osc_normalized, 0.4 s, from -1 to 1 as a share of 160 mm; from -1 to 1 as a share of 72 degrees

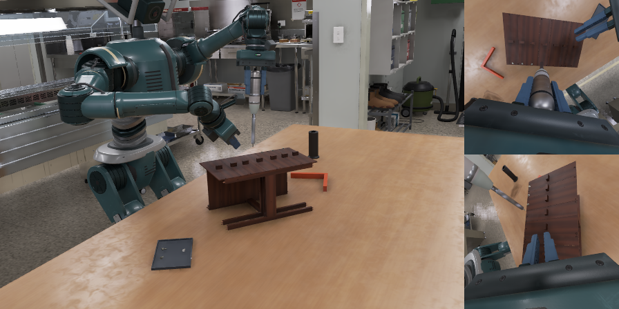R 485 -167 238, 1 71 -70, 86 -37 -36, 11. L 469 0 356, 0 -15 -99, -72 -68 11, 34. Base. Camera 1140 -1267 595, -49 82 -29, 86 50 -5

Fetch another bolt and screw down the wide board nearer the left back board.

[-0.081, -0.457, -0.099, -0.136, 0.282, -0.342, 0.79, -0.083, -0.131, -0.097, 0.104, -0.001, 0.004, 1.00, 0.000, 0.000, 0.000]
